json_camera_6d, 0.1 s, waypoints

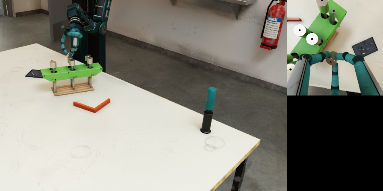R -406 -232 1782, -27 95 15, -53 -28 80, 24, tips 0 -25 151, 11 6 150, -20 11 151. Base. Camera 1572, 5 -89 -46
{"arm": {"position": [-0.406, -0.232, 1.782], "rotation": [-0.802, -0.138, -0.581, -0.530, -0.283, 0.799], "gripper": 0.024, "thumb": [0.000, -0.025, 0.151], "index": [0.011, 0.006, 0.150], "middle": [-0.020, 0.011, 0.151]}, "base": [0.000, 0.000, 0.000]}

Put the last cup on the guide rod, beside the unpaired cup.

{"arm": {"position": [-0.414, -0.235, 1.766], "rotation": [-0.867, -0.094, -0.490, -0.455, -0.254, 0.854], "gripper": 0.009, "thumb": [0.000, -0.013, 0.146], "index": [0.005, 0.002, 0.146], "middle": [-0.008, 0.002, 0.145]}, "base": [0.000, 0.000, 0.000]}
